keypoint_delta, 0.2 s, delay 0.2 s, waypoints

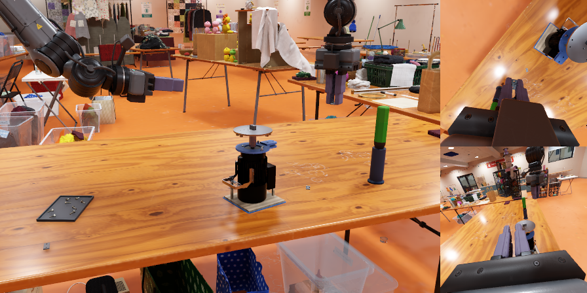R -105 151 1017, 88 15 45, 45 0 -89, 12. L 284 195 1052, 0 100 0, -79 0 61, 11. Base. Camera 1236, 0 29 96, 100 1 0

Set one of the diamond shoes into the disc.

R500499500500501500500501500 L411511497508500492493500509 B500500499
